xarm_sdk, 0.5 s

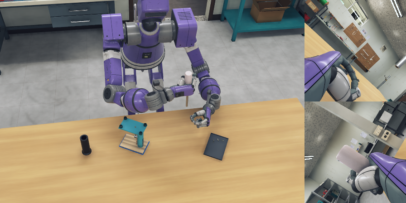R 441 146 389, -80 58 15, 59 80 6, 0, tips 35 63 103, 20 36 69, 5 36 69, -9 32 63. L 505 151 129, 21 -98 -4, -97 -20 -17, 0, tips 18 -41 105, 20 -53 107, 7 -45 63, -10 -43 56. Base. Camera 1502 -246 1362, -68 13 -72, 17 99 3
right.set_servo_cartesian([441.3, 146.3, 388.7, 21.7, -80.7, -58.0])
right.set_gripper_position(0)
right.move_thumb(35.1, 62.7, 103.4)
right.move_index(19.8, 36.3, 69.4)
right.move_middle(5.5, 35.6, 68.8)
right.move_ring(-9.1, 32.3, 63.3)
left.set_servo_cartesian([505.2, 150.7, 128.8, -104.5, -80.2, -153.6])
left.set_gripper_position(0)
left.move_thumb(18.2, -40.7, 105.4)
left.move_index(20.0, -52.6, 106.7)
left.move_middle(6.6, -45.0, 62.6)
left.move_ring(-10.1, -42.9, 55.7)
base.move(0.0, 0.0, 0.0)

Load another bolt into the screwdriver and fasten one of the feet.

right.set_servo_cartesian([440.9, 146.1, 389.2, 22.6, -81.1, -58.9])
right.move_thumb(34.1, 65.5, 101.9)
right.move_index(20.9, 46.4, 56.1)
right.move_middle(5.4, 45.5, 56.8)
right.move_ring(-10.1, 41.3, 53.6)
left.set_servo_cartesian([480.1, 121.0, 155.6, -15.9, -76.8, -230.3])
left.move_thumb(18.9, -45.7, 102.7)
left.move_index(20.5, -47.5, 103.6)
left.move_middle(6.5, -44.8, 63.2)
left.move_ring(-10.1, -42.7, 55.8)
base.move(0.1, -0.2, 0.0)
